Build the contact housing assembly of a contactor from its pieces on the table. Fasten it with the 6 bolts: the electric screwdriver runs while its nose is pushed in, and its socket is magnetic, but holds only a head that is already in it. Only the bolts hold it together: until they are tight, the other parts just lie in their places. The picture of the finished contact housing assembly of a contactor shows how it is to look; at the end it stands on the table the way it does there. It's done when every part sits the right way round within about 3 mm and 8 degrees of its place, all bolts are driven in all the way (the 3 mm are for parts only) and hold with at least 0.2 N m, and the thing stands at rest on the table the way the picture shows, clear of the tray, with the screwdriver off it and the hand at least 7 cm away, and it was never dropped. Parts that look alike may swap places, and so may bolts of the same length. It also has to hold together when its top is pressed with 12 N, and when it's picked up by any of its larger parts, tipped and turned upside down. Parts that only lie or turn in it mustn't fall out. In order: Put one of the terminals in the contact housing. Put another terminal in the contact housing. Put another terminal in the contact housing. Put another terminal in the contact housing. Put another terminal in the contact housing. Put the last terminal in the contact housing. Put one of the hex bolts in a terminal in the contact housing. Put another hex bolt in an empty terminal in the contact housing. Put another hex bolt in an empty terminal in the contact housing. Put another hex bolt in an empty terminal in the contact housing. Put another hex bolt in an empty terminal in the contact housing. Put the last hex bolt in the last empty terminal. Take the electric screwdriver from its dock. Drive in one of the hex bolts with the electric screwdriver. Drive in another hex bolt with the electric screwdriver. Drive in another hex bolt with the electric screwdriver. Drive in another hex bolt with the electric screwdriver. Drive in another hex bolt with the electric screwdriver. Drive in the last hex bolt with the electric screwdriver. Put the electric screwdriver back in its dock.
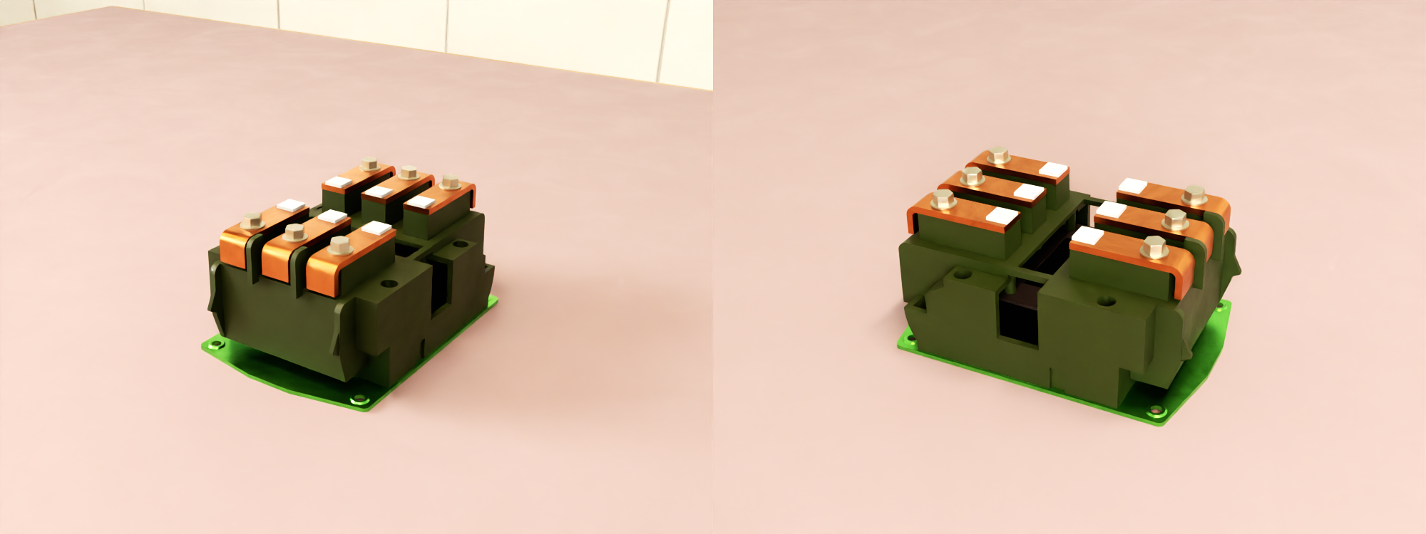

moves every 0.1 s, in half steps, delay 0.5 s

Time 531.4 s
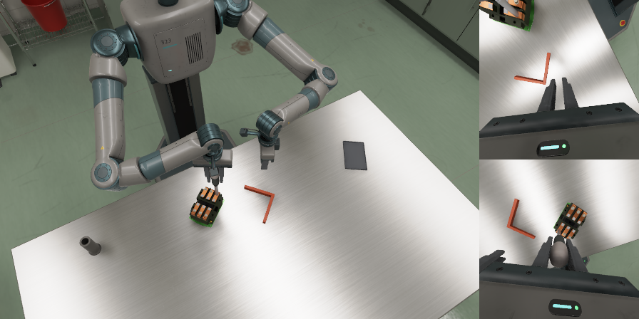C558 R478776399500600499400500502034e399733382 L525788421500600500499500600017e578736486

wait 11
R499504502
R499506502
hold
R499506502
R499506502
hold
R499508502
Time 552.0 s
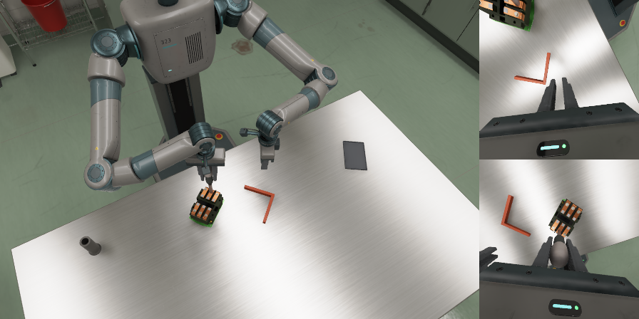C558 R472777401500600500400500502034e393735382 L525788421500600500499500600017e578736486

R479462514
R467472519
R466486516499500502500
R475498512
R487504507
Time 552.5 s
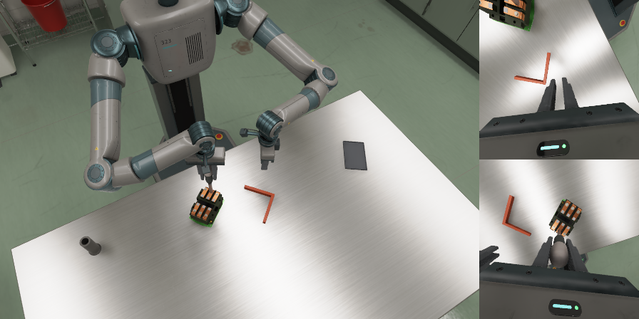C558 R472773401501600500400501502034e394732381 L525788421500600500499500600017e578736486

R495504504
hold
hold
hold
hold
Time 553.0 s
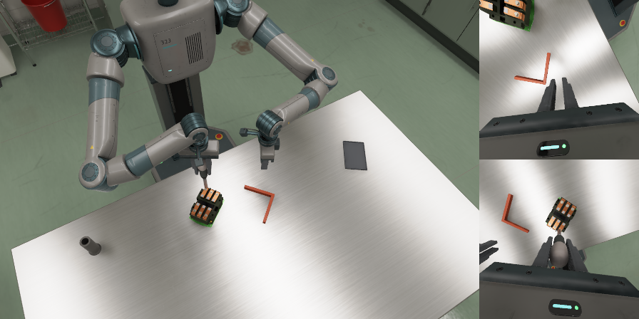C558 R467770403500600499400500502034e391731381 L525788421500600500499500600017e578736486

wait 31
R497498501
R496502503
R496504503
R498506504
R499506502
R499508502
R499510502
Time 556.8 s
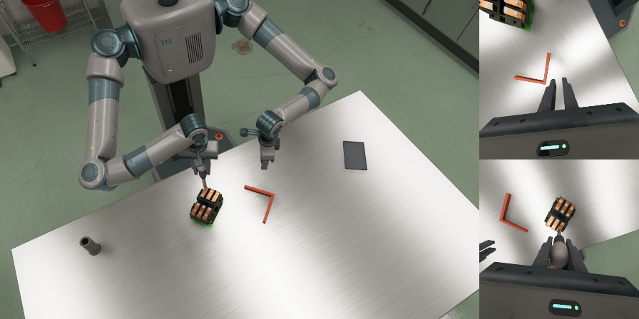C558 R466770403500600500400500502034e390732381 L525788421500600500499500600017e578736486

R499512502
R499512502
R499510502
R501510503
R502512501
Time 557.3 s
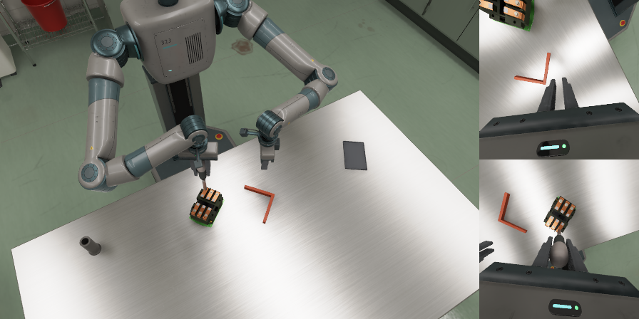C558 R466773403500600500400500502034e389733382 L525788421500600500499500600017e578736486

R502508501
hold
hold
R498506504
hold
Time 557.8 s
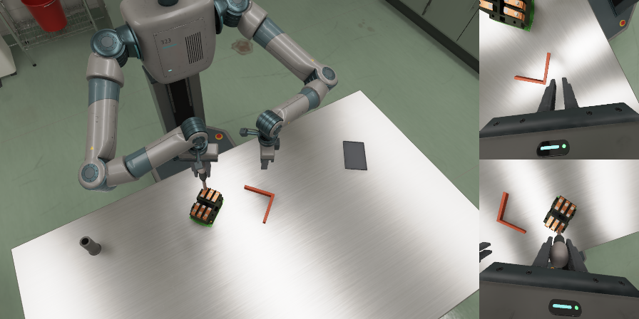C558 R466775403500600499400500502034e389734382 L525788421500600499499500600017e578736486

R499508502
hold
R499506502
hold
hold
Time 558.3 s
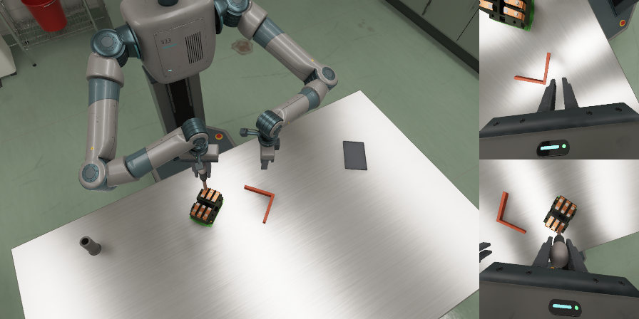C558 R467775403500600500400500502034e389734382 L525788421500600500499500600017e578736486

hold
Re501514507
hold
hold
hold
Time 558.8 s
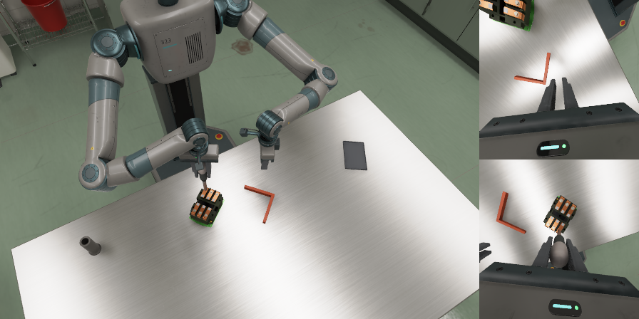C558 R467776403500600500400500502034e389735382 L525788421500600500499500600017e578736486

hold
hold
hold
hold
hold
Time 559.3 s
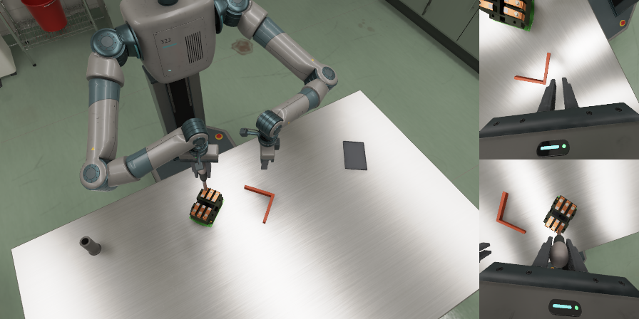C558 R467776403500600500400500502034e389736383 L525788421500600500499500600017e578736486

hold
hold
hold
hold
hold
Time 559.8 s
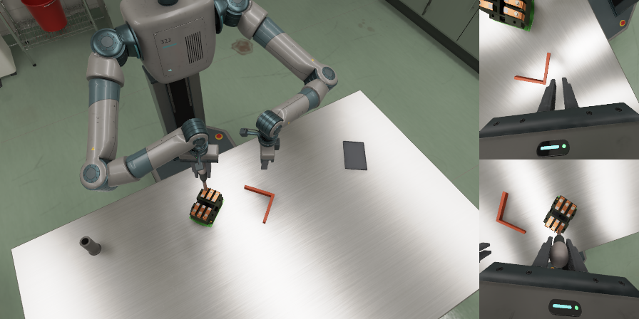C558 R467776403500600500400500502034e389736383 L525788421500600500499500600017e578736486

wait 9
R499504502
R499506502
hold
R499506502
R499506502
R499508502
hold
